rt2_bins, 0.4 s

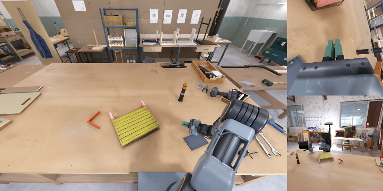R 480 -128 852, 60 70 -38, 61 -10 78, 6. Base. Camera 25 167 1507, 76 1 -65, 1 -100 0

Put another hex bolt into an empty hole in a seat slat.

0 150 164 136 77 96 207 255 128 128 128
